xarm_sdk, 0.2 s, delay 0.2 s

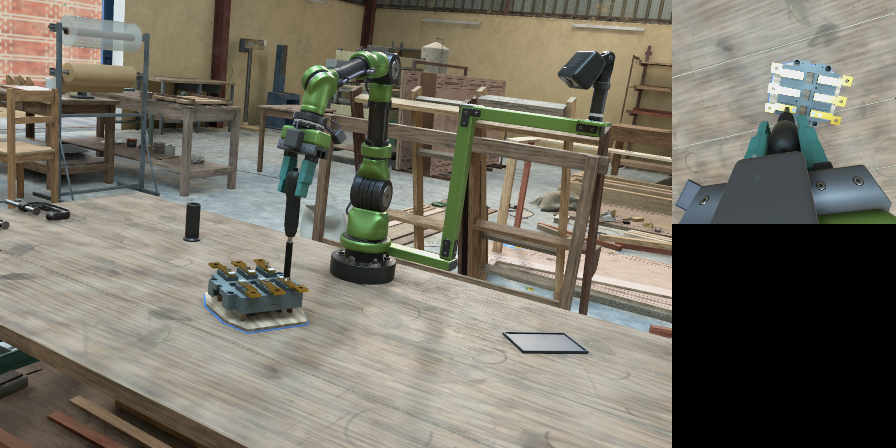R 387 34 272, 25 -1 -97, -6 -100 -1, 35. Camera 1481 820 532, -83 -51 -23, -54 83 10
arm.set_servo_cartesian([386.7, 33.5, 271.8, -179.5, -14.7, -3.8])
arm.set_gripper_position(319)

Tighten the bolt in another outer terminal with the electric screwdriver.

arm.set_servo_cartesian([386.0, 34.0, 267.2, -179.8, -14.4, -3.7])
arm.set_gripper_position(2)
